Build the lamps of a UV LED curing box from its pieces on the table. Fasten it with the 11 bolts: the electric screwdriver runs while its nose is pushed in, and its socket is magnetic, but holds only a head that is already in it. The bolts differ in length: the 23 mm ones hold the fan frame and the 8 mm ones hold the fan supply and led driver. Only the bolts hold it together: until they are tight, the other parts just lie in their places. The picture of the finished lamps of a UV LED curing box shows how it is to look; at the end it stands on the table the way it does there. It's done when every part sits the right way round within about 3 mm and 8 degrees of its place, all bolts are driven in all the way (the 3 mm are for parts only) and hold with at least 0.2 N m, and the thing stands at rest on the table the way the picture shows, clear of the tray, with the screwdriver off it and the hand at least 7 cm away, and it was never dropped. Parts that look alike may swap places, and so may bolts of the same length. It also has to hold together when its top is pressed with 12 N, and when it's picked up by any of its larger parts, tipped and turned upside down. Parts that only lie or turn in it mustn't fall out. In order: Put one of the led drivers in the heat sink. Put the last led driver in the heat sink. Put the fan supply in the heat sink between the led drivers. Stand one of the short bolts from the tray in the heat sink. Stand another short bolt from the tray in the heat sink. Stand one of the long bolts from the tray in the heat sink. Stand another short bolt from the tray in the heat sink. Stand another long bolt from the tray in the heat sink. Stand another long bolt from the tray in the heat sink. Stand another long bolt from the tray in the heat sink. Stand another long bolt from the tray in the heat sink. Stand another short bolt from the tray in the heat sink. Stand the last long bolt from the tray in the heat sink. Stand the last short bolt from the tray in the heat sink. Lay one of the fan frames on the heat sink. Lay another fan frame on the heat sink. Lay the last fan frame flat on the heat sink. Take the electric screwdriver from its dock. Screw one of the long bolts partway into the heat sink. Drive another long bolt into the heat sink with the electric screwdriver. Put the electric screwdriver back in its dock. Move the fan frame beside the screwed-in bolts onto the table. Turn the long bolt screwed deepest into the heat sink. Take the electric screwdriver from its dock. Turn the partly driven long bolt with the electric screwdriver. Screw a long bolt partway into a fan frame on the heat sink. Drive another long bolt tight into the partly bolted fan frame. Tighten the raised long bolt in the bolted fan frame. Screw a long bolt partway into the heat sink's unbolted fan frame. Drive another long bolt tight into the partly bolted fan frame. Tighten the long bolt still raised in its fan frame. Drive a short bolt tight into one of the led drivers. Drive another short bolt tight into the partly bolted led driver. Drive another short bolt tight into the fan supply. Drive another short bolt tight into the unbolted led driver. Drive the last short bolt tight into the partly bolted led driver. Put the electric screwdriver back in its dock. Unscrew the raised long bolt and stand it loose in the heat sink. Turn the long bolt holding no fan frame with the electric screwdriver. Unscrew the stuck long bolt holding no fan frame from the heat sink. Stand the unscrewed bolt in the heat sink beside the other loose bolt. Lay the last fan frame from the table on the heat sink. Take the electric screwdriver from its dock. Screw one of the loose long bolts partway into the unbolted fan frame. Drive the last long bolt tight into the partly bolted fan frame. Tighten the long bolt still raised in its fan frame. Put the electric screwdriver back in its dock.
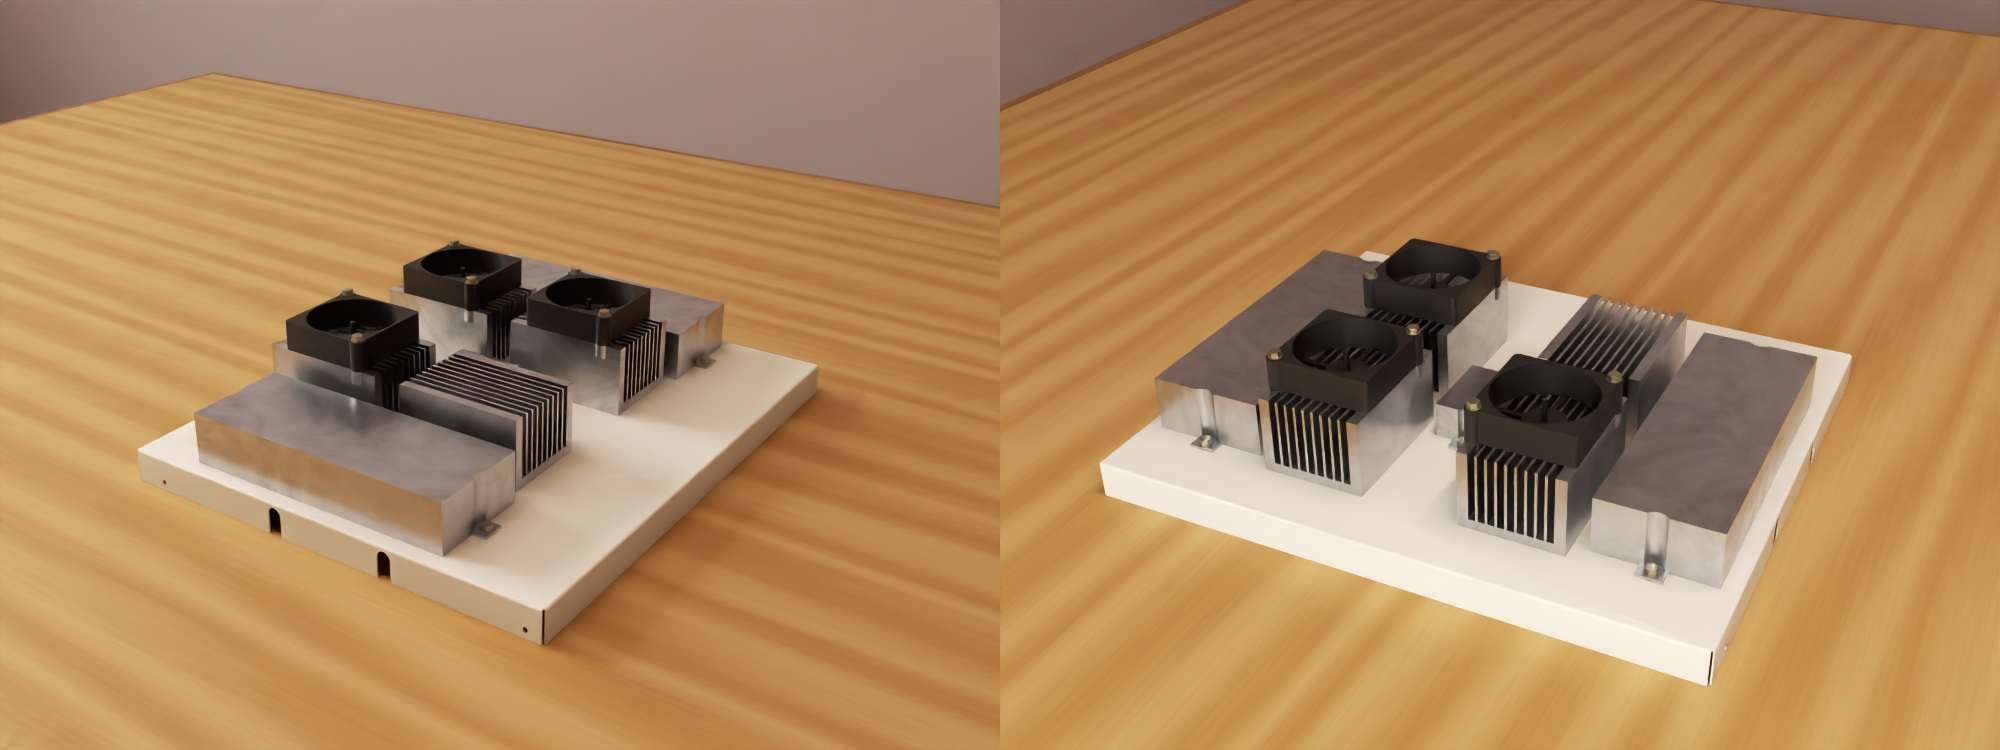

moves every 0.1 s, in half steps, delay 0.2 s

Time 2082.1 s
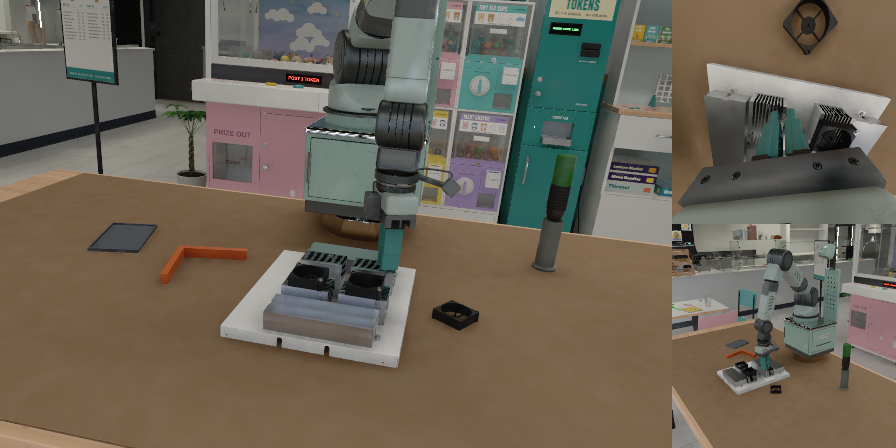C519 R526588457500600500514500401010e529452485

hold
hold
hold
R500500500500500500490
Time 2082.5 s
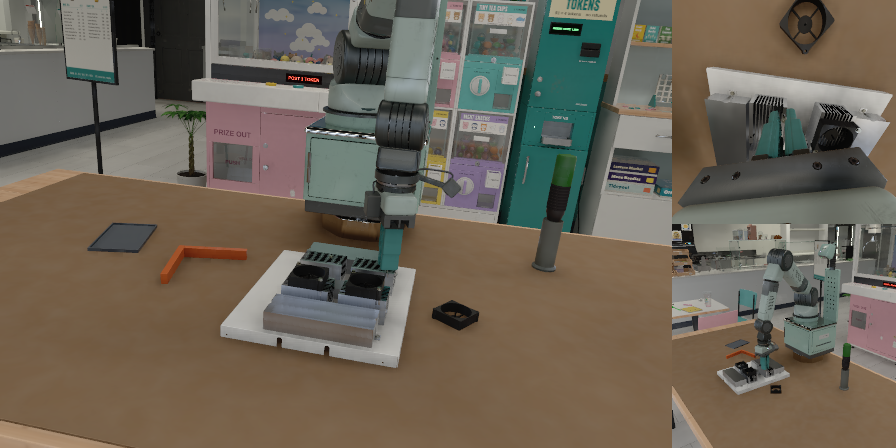C519 R526588457500600500512500401010e529452485

hold
hold
hold
hold
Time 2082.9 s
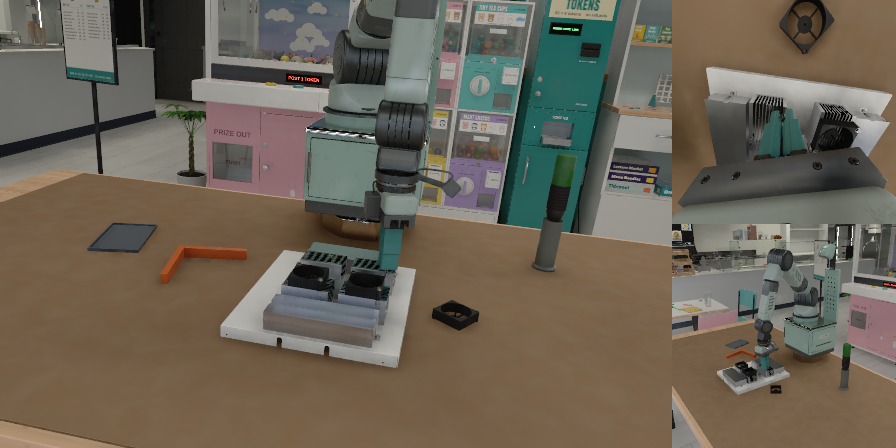C519 R526588457500600500512500401006e529452485

R500500500500494500500
R500500500500488500500
R500500500500484500500
R500500500500484500500
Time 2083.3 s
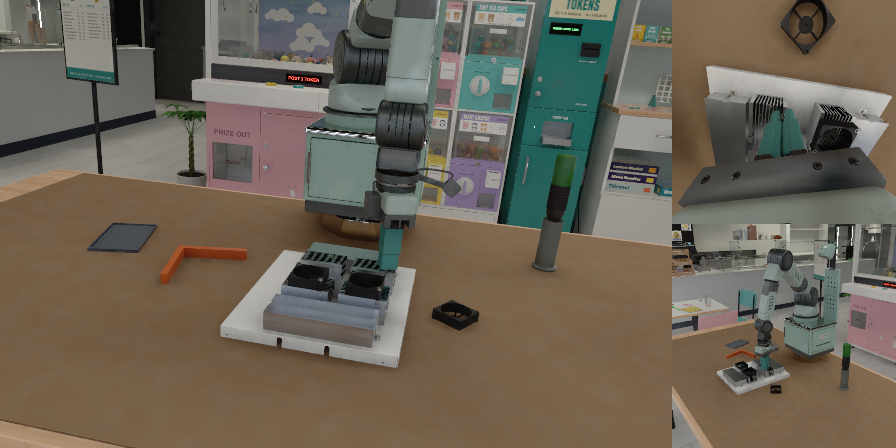C519 R526588457500600500516500401006e529452485

R500500500500484500500
R500500500500484500515
R500500500500488500504
R500500500500496500500
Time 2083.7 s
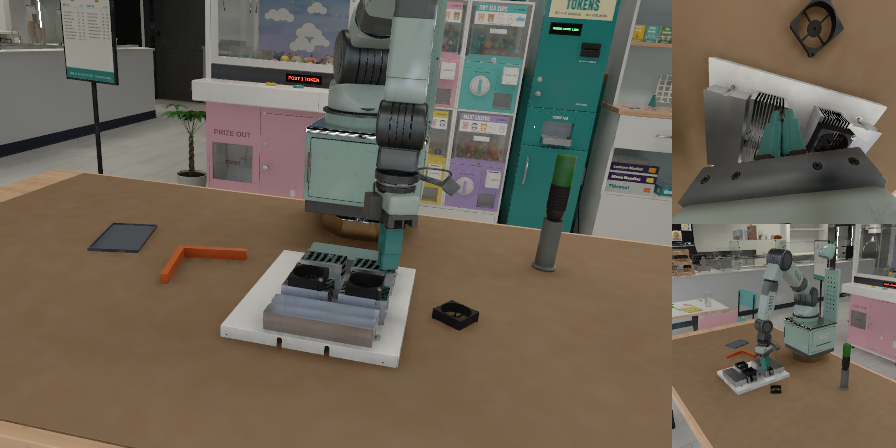C519 R526588457500600500527500404006e528452485

R500500500500504500500
R500500500500510500500
R500500500500516500500
R500500500500520500500
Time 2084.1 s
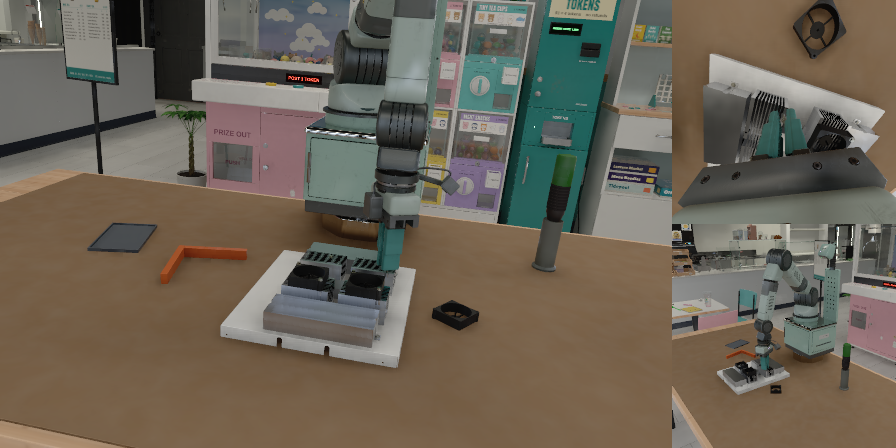C519 R526588457500600500526500403010e528452485

R500500500500520500500
R500500500500516500500
hold
hold
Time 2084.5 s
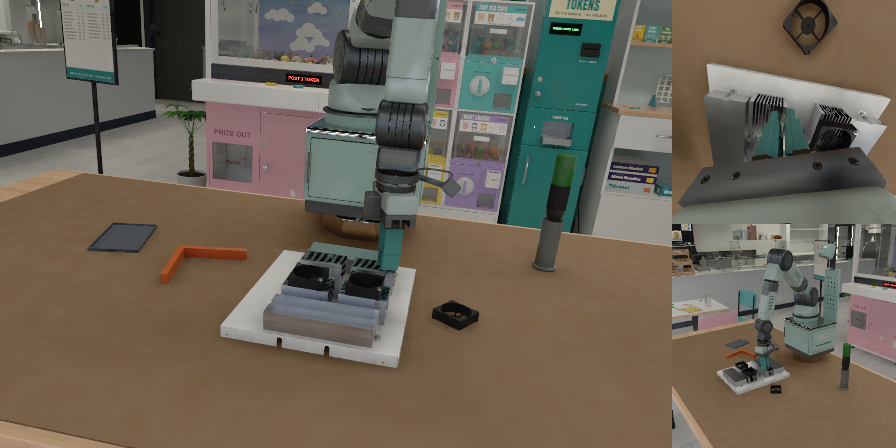C519 R526588457500600500513500401010e529452485

R500500500500500500490
hold
hold
hold
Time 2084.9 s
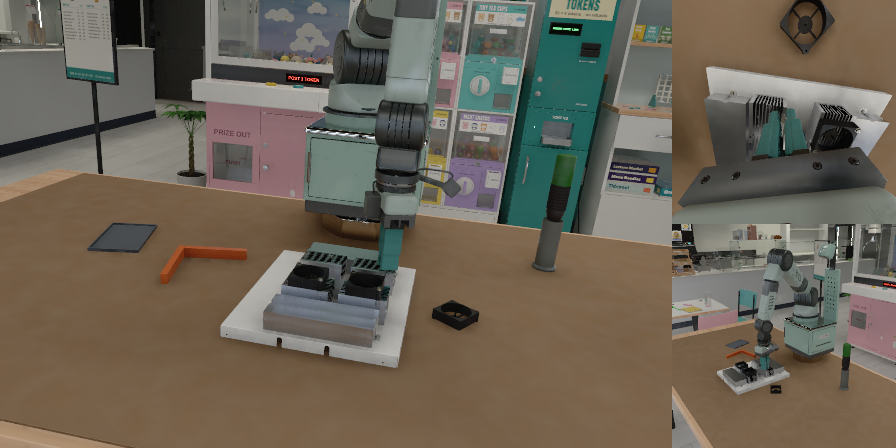C519 R526588457500600500512500401006e529452485

hold
R500500500500496500500
R500500500500490500500
R500500500500484500500
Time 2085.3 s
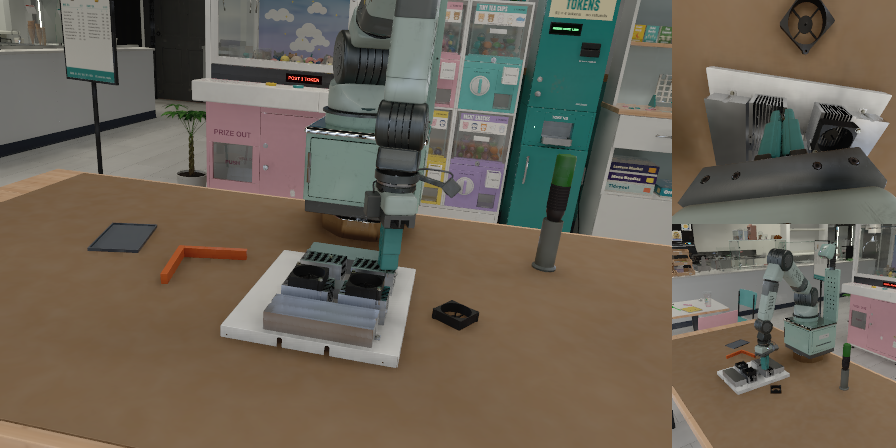C519 R526588457500600500513500401006e529452485

R500500500500484500500
R500500500500484500500
R500500500500484500515
R500500500500488500504
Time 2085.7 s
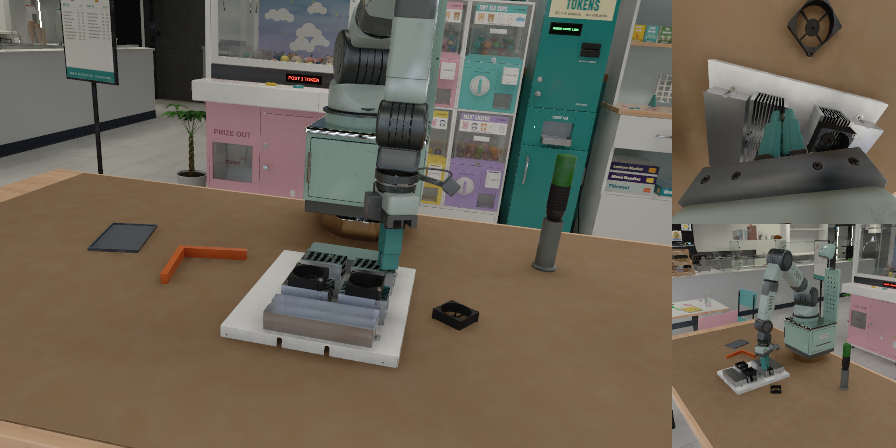C519 R526588457500600500524500403006e528452485

hold
R499500498500504500500
R499500498500510500500
R500500500500516500500
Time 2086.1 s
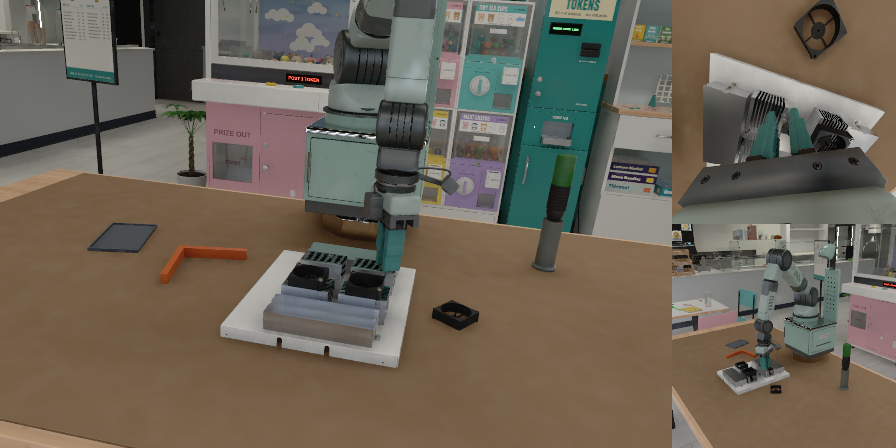C519 R526588456500600500528500404010e528452485

R501500502500520500500
R501500502500520500500
R500500500500516500500
hold
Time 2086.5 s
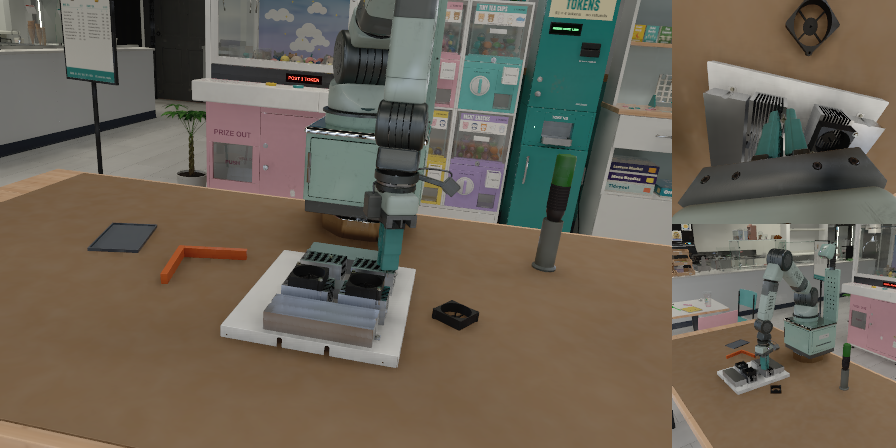C519 R526588457500600500516500401010e529452485

hold
R500500500500500500490
hold
hold
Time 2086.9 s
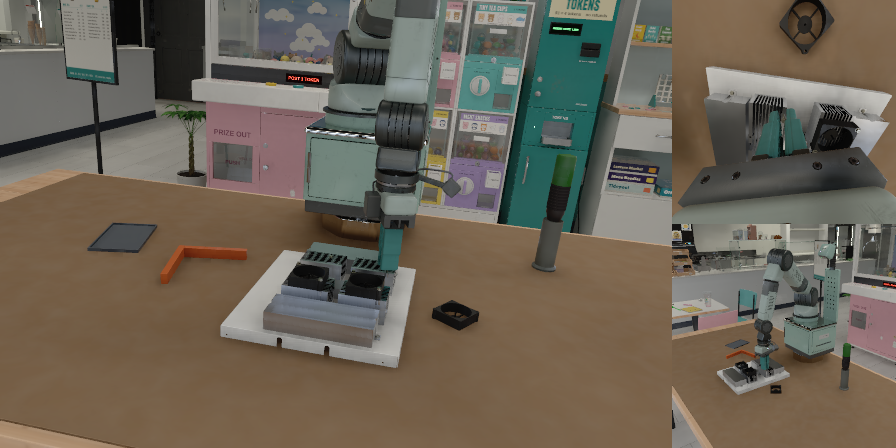C519 R526588456500600500512500401010e529452485

hold
hold
R500500500500496500500
R500500500500488500500
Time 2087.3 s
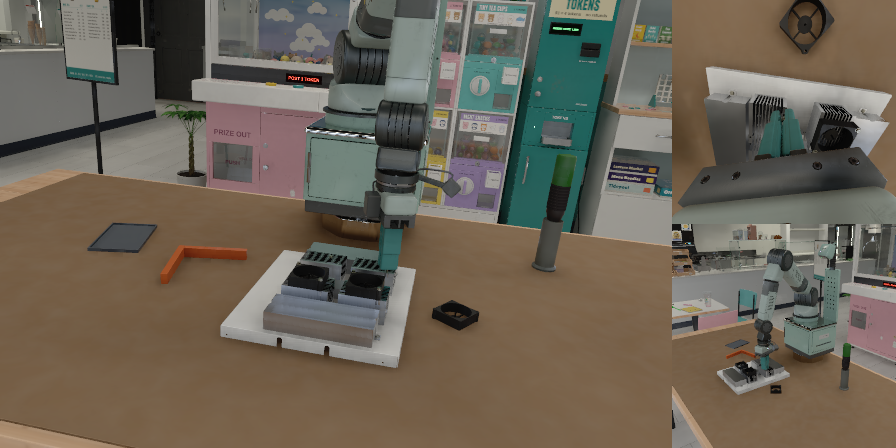C519 R526588456500600500512500401006e529452485

R500500500500484500500
R500500500500484500500
R500500500500484500500
R498500501500484500515
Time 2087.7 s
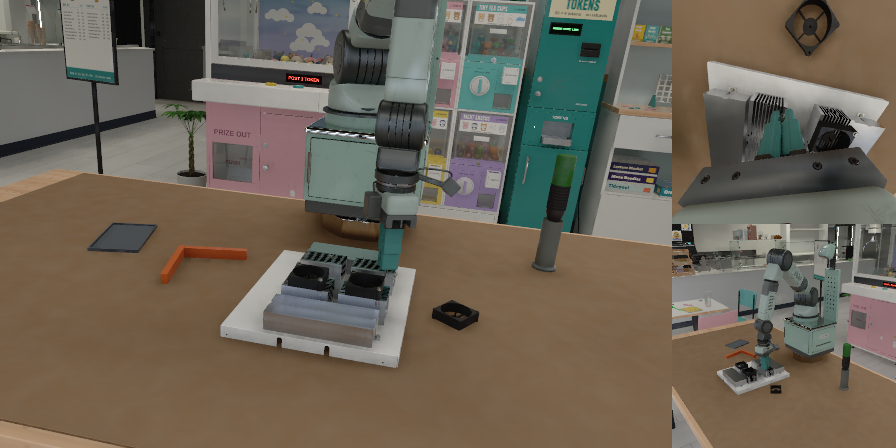C519 R526588456501600500522499402006e528452485

R498500501500490500504
hold
R502500499501504502500
R502500499501508502500
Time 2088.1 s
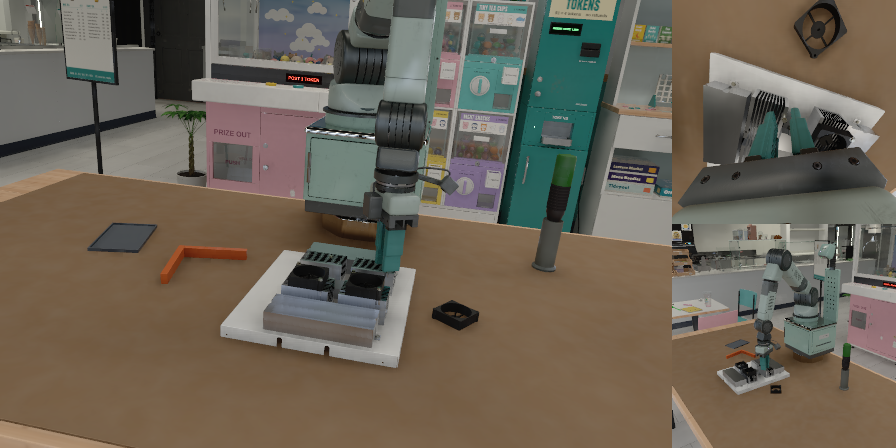C519 R526588457501600500529499404014e527452485

R502502499500516500500
R500502500500520500500
R500500500500520500500
R500500500500516500500
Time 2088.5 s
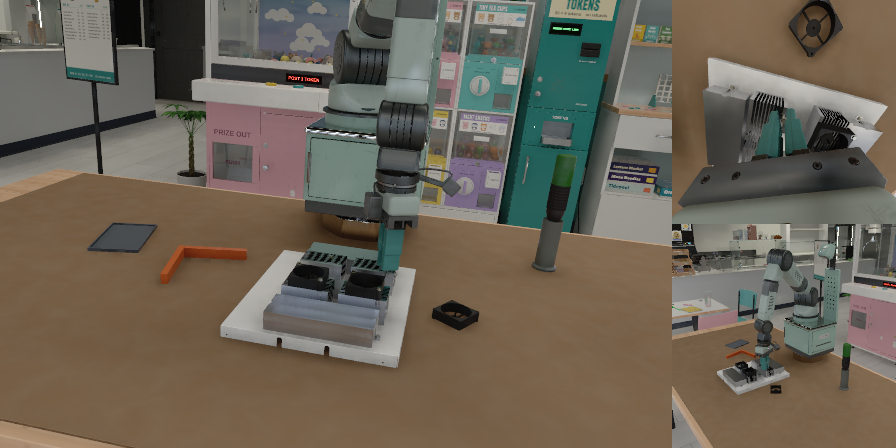C519 R526588456500600500519500402010e529452485

hold
R500500500500504500500
hold
hold
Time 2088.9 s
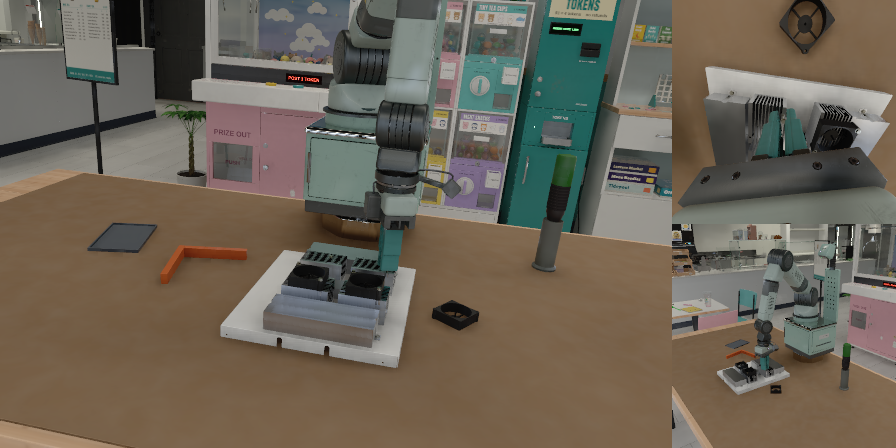C519 R526588456500600500512500401010e530452485

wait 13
R500500500500500500490
hold
hold
R500500500
R500500500500496500500
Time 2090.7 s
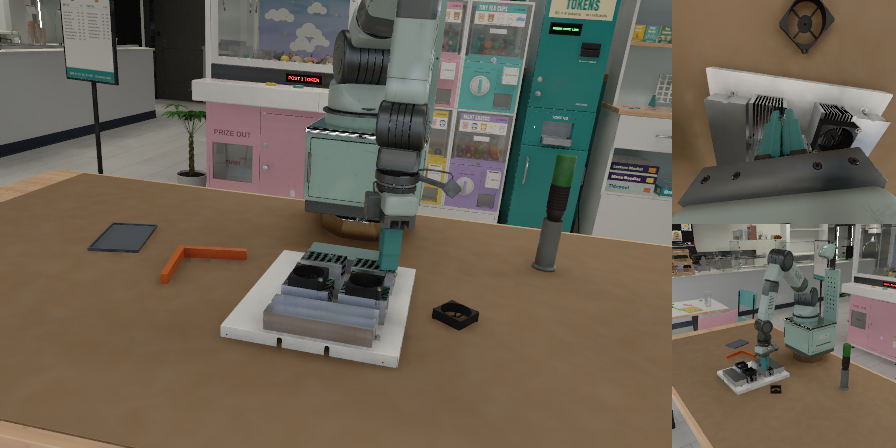C519 R526588457500600500512500401006e530452485

R500500500500488500500
R500500500500482500500
R500500500500480500500
R500498500500480500500
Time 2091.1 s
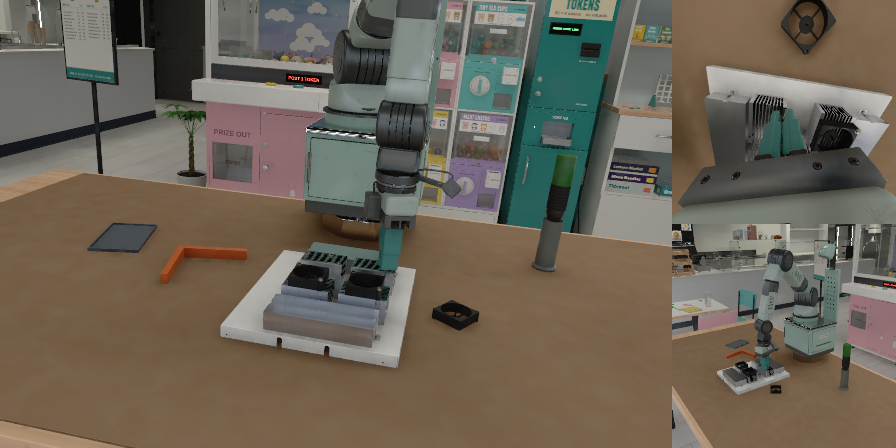C519 R526588457500600500517500401006e529452485

R500498500500480500500
R500498500500480500500
R500498500500480500500
R500500500500480500500
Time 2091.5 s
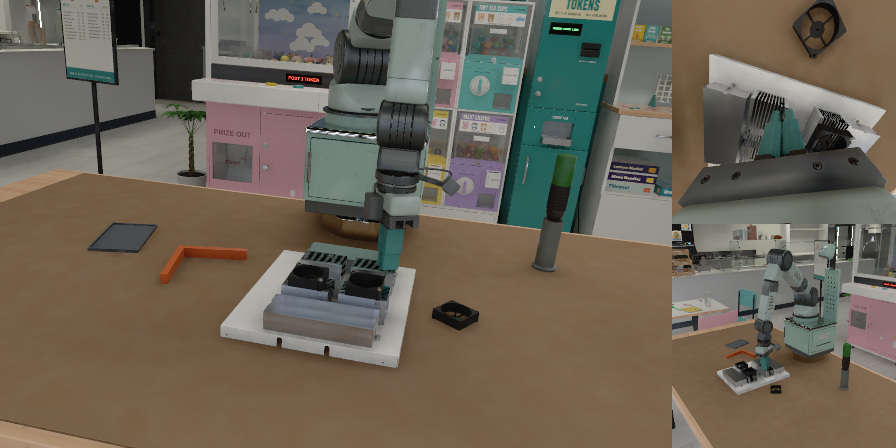C519 R526588457500600500531500405006e528452485

R500500500500480500500
R500498500500480500500
R500498500500480500500
R500498500500480500500
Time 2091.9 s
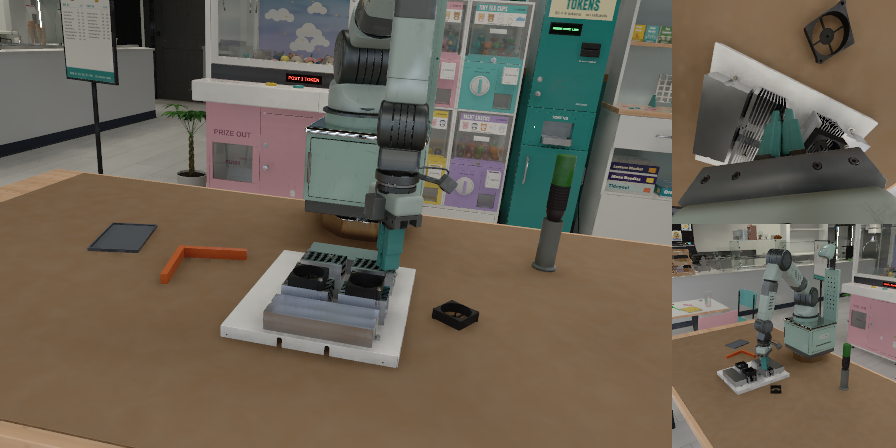C519 R526588457500600500545500410006e527452484

R500498500500480500500
R500498500500480500500
R500498500500480500500
R498500501500480500500
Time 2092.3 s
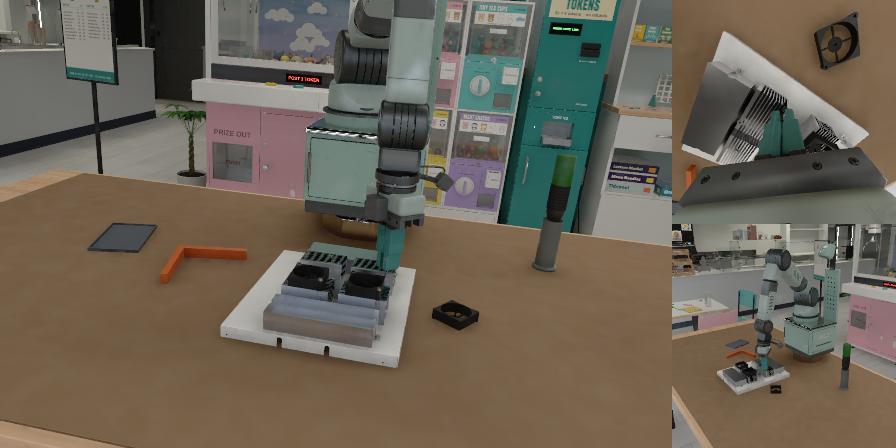C519 R526588457500600500557500418006e526452484

R498500501500480500500
R500498500500480500500
R500498500500480500500
R500498500500480500500
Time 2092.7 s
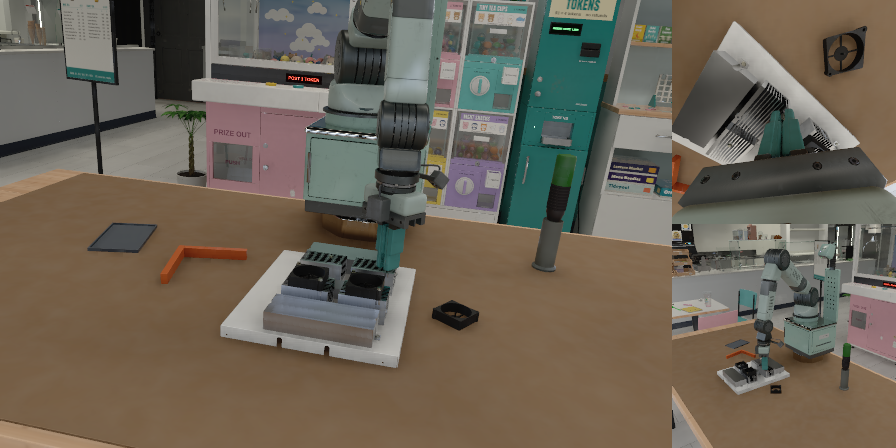C519 R526588457500600500568499427006e524452484

R500498500500480500500
R500498500501480502500
R500498500500480500500
R500500500500480500500
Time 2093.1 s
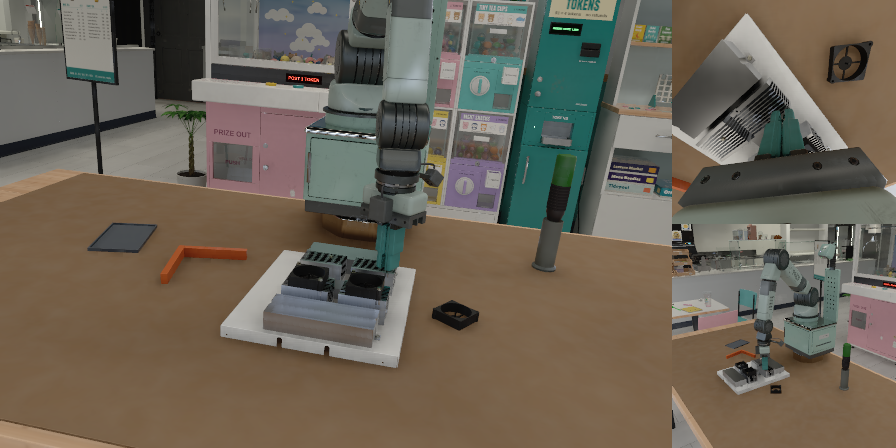C519 R526588457500600500578499438006e524452484

R500500500500482500500
R500500500500480500500
R499500498500480500500
R499500498500480500500
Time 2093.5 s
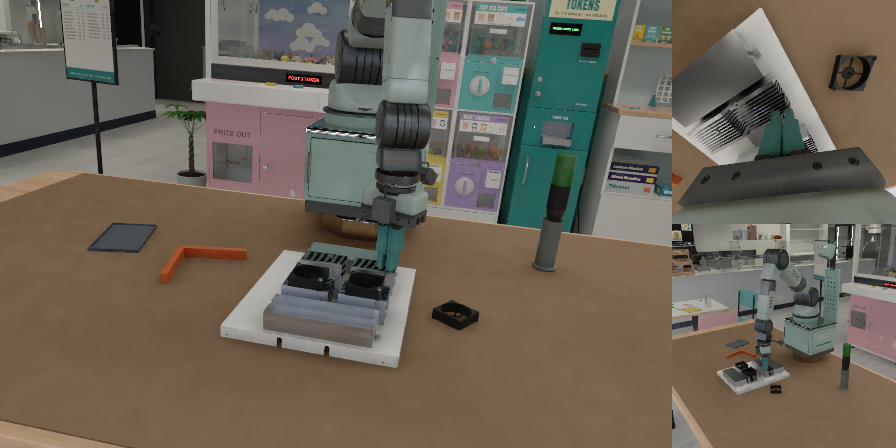C519 R526588457500600500586500449006e522452484

R500500500500480500500
R500500500500480500500
R500500500500480500500
R500498500500480500500
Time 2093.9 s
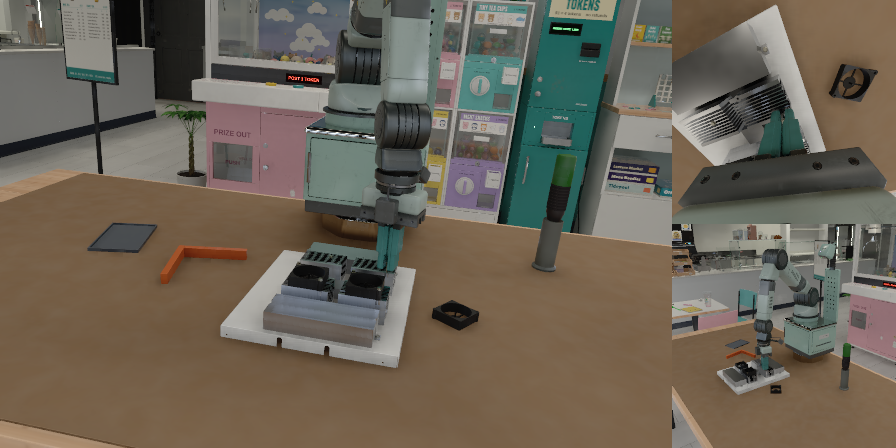C519 R526588457500600500593500462006e521452484

R500498500500480500500
R500500500500480500500
R500500500500480500500
R500498500500480500500
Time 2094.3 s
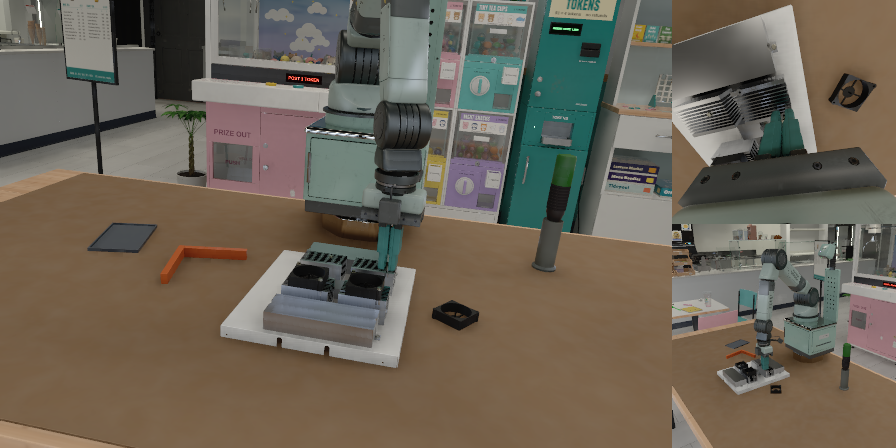C519 R526588457500600500597500476006e520452484

R498498501500480500500
R500498500500480500500
R500498500500480500500
R500498500500480500500
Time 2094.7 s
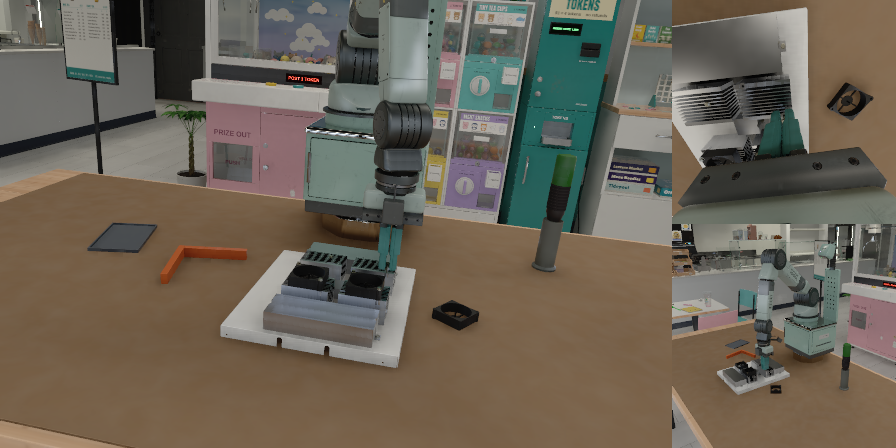C519 R526588457501600500600499491006e519452484

R500498500500480500500
R500498500500480500500
R500498500500480500500
R500498500500480500500
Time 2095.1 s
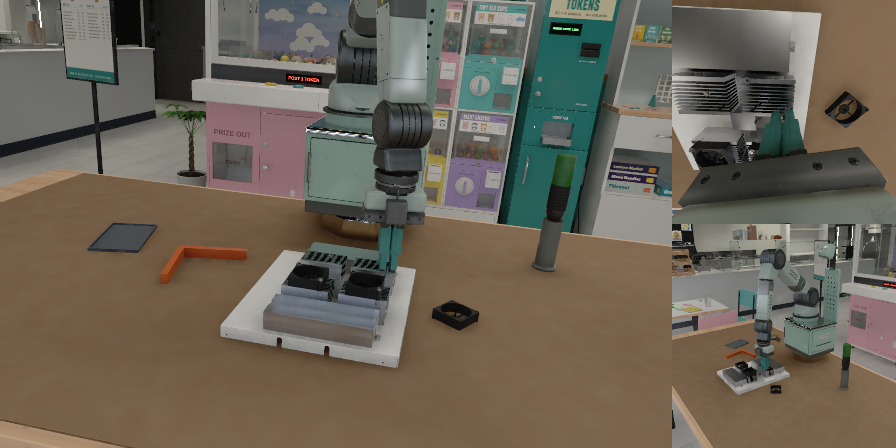C519 R526588457500600500600500505006e518452483

R500498500500480500500
R500498500500480500500
R500498500500480500500
R500498500500480500500
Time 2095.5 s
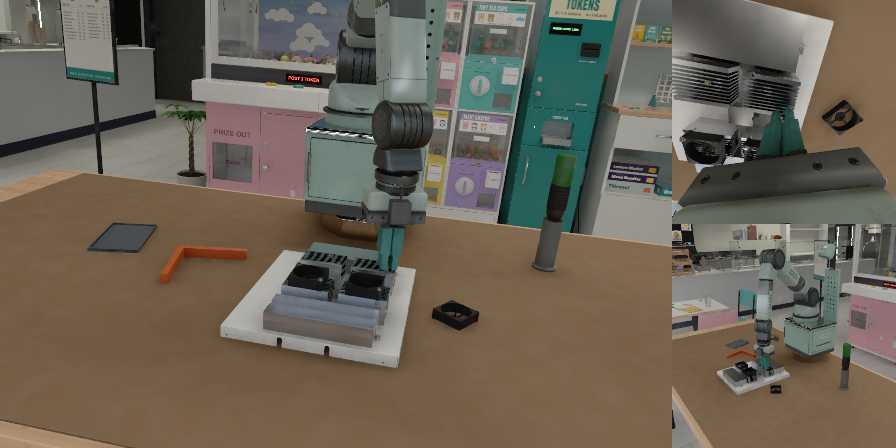C519 R526588457500600500598500519006e517452483

R500498500500480500500
R500498500500480500500
R500500500500480500500
R500500500500480500500
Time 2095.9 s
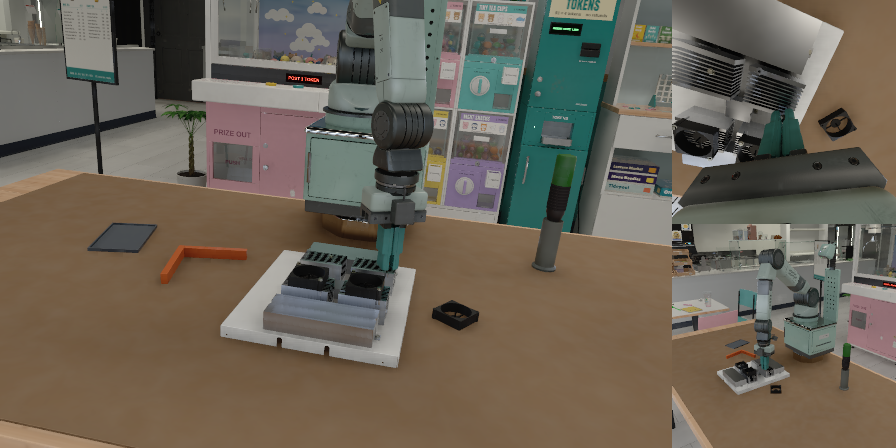C519 R526588457500600500594500533006e515452483

R500500500500480500500
R500500500500480500500
R500500500500480500500
R498500501500480500500
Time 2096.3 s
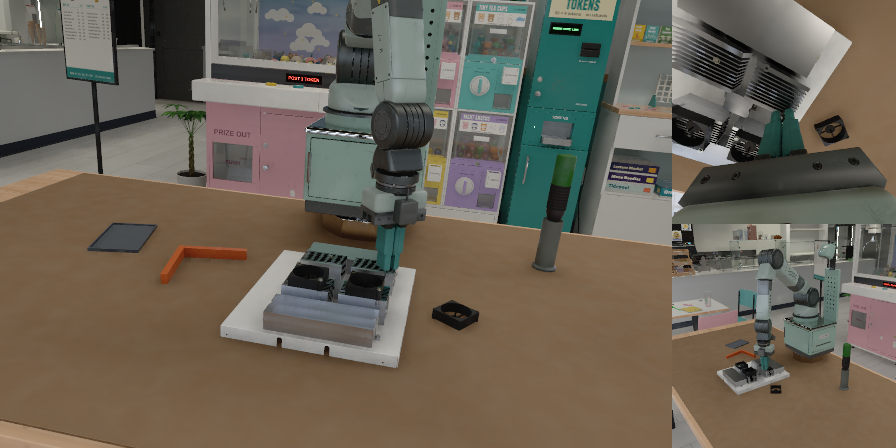C519 R526588457500600500588500547006e514453483

R498500501500480500500e487502499
R498500501500480500500
R498500501501480502500
R500500500501480502500
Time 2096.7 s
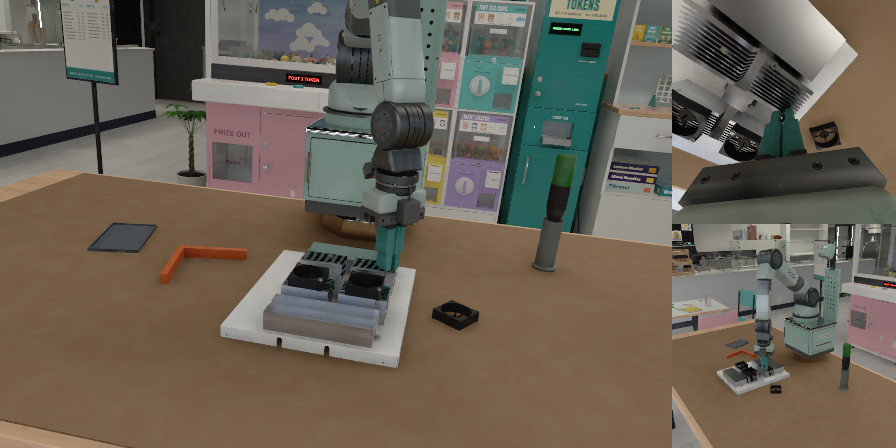C519 R526588457501600500581500559006e512453483

R498500501500480500500
R498500501500480500500
R498500501500480500500
R498500501501480502500
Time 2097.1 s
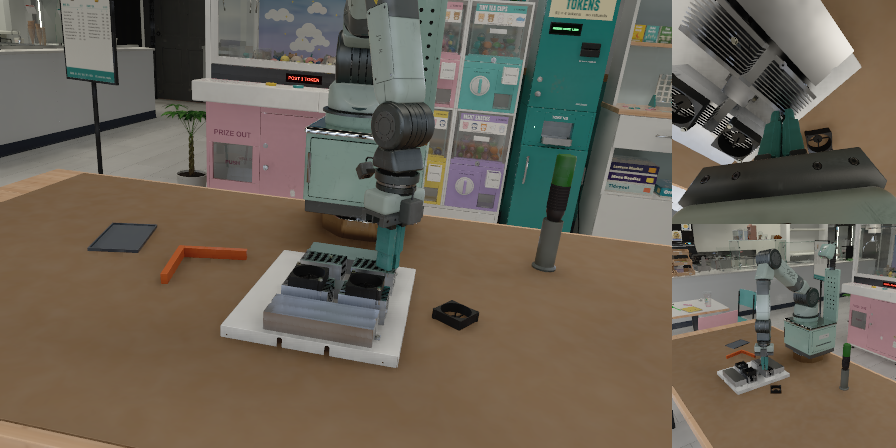C519 R526588457501600500571500570006e511453483

R498500501501480502500
R498498501501480502500
R498498501500480500500
R500500500500480500500
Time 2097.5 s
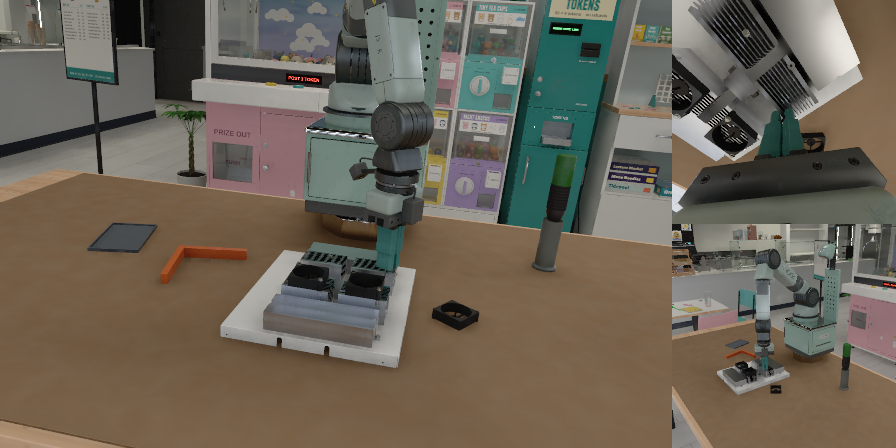C519 R526588457500600500560500580006e510453483

R500500500500480500500
R500500500501480502500
R500500500500480500500
R498500501500484500515
